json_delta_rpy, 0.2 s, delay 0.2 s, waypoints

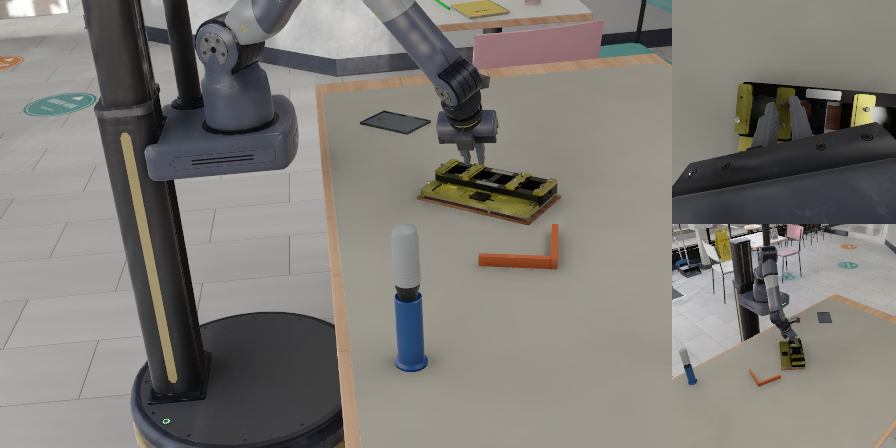R 530 -148 67, 21 45 -87, 94 -34 5, 17. Base. Camera 230 -1797 763, 1 90 -44, 100 -5 -8

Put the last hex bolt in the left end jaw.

{"arm": {"position": {"x": -6.2, "y": 21.9, "z": 17.1}, "rotation": {"roll": -3.5, "pitch": 1.1, "yaw": 5.2}, "grip": 0.17}, "base": {"forward": -0.3, "left": -0.3, "turn_left": 0.0}}
